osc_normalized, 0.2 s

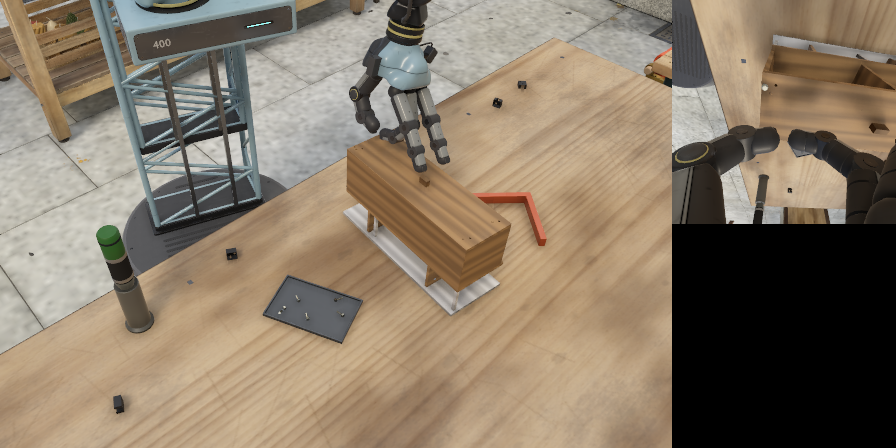R 564 242 956, 7 -24 -97, 95 31 -1, 8, tips 0 -17 158, 30 125 157, 0 15 160, -30 124 157. Base. Camera 1377 -184 1638, -65 28 -71, 39 92 0

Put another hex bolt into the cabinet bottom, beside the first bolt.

[0.178, -0.190, 0.011, 0.038, 0.041, 0.189, 0.89, 0.000, 0.000, 0.000, 0.000, 0.000, 0.000, 0.000, 0.000, 0.000, 0.000, 0.000, 0.000, 0.000, 0.000, 0.000]
